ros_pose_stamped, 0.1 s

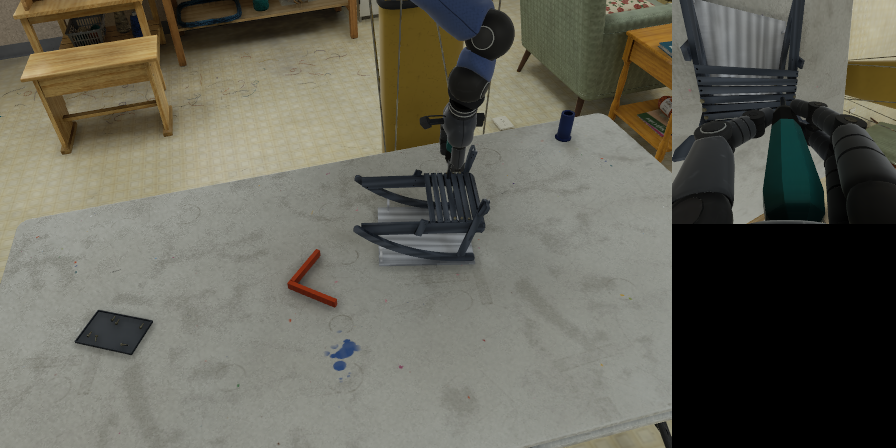R 815 -252 239, -38 8 -92, -89 22 39, 18, tips 0 -23 176, 15 17 177, -15 18 177. Base. Camera 1865 -703 1038, -74 11 -66, 21 97 -7
pose: {position: {x: 0.8149, y: -0.2522, z: 0.2388}, orientation: {x: 0.605, y: -0.771, z: -0.153, w: 0.130}}
gripper: {position: 0.0175}
thumb: {thumb_x: 0.0000, thumb_y: -0.0229, thumb_z: 0.1759}
index: {index_x: 0.0152, index_y: 0.0166, index_z: 0.1772}
middle: {middle_x: -0.0152, middle_y: 0.0177, middle_z: 0.1772}
base: {forward: 0.0000, left: 0.0000, turn_left: 0.000}

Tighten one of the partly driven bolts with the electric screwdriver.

pose: {position: {x: 0.8510, y: -0.2603, z: 0.2512}, orientation: {x: 0.609, y: -0.781, z: -0.103, w: 0.090}}
gripper: {position: 0.0022}
thumb: {thumb_x: 0.0000, thumb_y: -0.0025, thumb_z: 0.1677}
index: {index_x: 0.0152, index_y: 0.0006, index_z: 0.1706}
middle: {middle_x: -0.0152, middle_y: 0.0008, middle_z: 0.1712}
